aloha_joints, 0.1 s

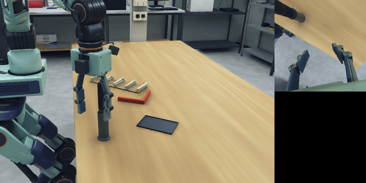R joints 86 35 34 87 -21 64 -96, 281 -478 957, 0 0 -100, 75 -67 0, 80. Torso joints 305. Base. Camera 239 -1205 1330, 21 89 -40, 97 -22 2
[1.500, 0.608, 0.600, 1.523, -0.368, 1.124, -1.667, 0.58, 0.305, 0.000, 0.000, 0.000]

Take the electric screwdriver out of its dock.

[1.501, 0.606, 0.600, 1.525, -0.368, 1.122, -1.667, 0.58, 0.305, -0.004, 0.030, 0.002]
